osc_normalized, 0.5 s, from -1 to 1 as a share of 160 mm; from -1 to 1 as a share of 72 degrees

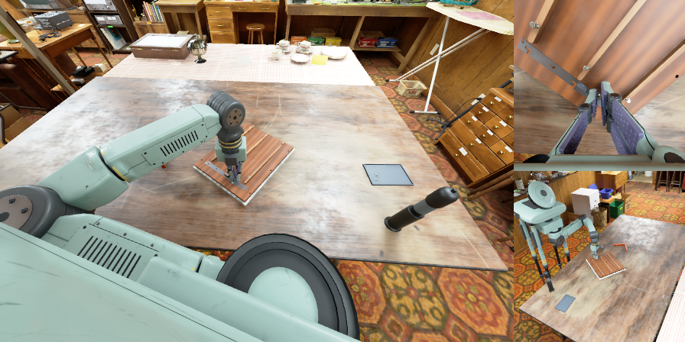R 529 204 804, -2 0 -100, 36 -93 -1, 5. Base. Head 19 53. Camera 226 24 1285, 56 19 -80, 32 -95 0

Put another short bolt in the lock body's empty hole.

[0.000, -0.001, -0.027, 0.000, 0.000, 0.000, 0.99, 0.000, 0.000, 0.000, 0.000, 0.000]
